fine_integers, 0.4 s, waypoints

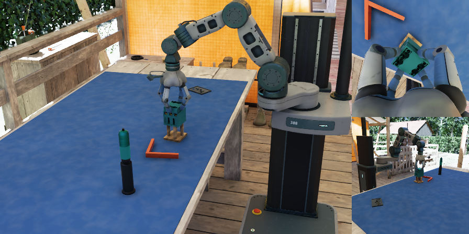R 177 -509 153, -1 0 -100, -97 25 1, 63, tips 0 -41 157, 36 0 156, 0 42 157, -36 0 156. Base. Camera 1767 15 823, -87 -28 -40, -30 95 -3
17708,-50922,15331,19193,-24840,-114,6342,0,-4081,15741,3560,0,15646,0,4161,15699,-3562,0,15627,0,0,0

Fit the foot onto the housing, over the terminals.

17708,-50922,15131,18316,-25497,-117,4862,0,-3678,15639,3258,0,15545,0,3664,15596,-3263,0,15527,-47,-3,3
